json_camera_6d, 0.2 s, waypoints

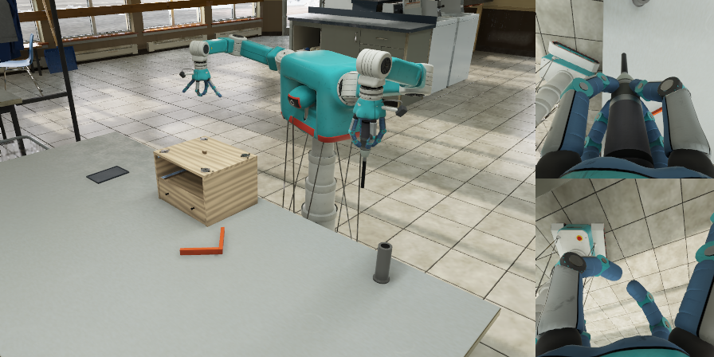R -304 -387 2146, 0 90 43, 34 -41 85, 12, tips 0 -13 111, 96 0 108, 0 13 111, -90 0 114. L 269 -97 1254, 0 90 43, 13 43 -90, 21, tips 0 15 121, 17 0 122, 0 -19 122, -19 0 122. Base. Camera 1588, 0 -90 -43
{"right": {"position": [-0.304, -0.387, 2.146], "rotation": [-0.940, -0.144, 0.309, 0.341, -0.407, 0.848], "gripper": 0.012, "thumb": [0.000, -0.013, 0.111], "index": [0.096, 0.000, 0.108], "middle": [0.000, 0.013, 0.111], "ring": [-0.090, 0.000, 0.114]}, "left": {"position": [0.269, -0.097, 1.254], "rotation": [0.991, -0.059, 0.120, 0.134, 0.425, -0.895], "gripper": 0.021, "thumb": [0.000, 0.015, 0.121], "index": [0.017, 0.000, 0.122], "middle": [0.000, -0.019, 0.122], "ring": [-0.019, 0.000, 0.122]}, "base": [0.000, 0.000, 0.000]}

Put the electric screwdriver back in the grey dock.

{"right": {"position": [-0.309, -0.381, 2.132], "rotation": [-0.949, -0.134, 0.286, 0.315, -0.409, 0.856], "gripper": 0.012, "thumb": [0.000, -0.013, 0.111], "index": [0.096, 0.000, 0.108], "middle": [0.000, 0.013, 0.111], "ring": [-0.094, 0.000, 0.110]}, "left": {"position": [0.289, -0.098, 1.254], "rotation": [0.987, -0.070, 0.146, 0.162, 0.423, -0.892], "gripper": 0.006, "thumb": [-0.001, -0.008, 0.106], "index": [-0.019, 0.003, 0.094], "middle": [-0.003, 0.012, 0.101], "ring": [0.019, 0.003, 0.092]}, "base": [0.024, 0.002, 0.048]}
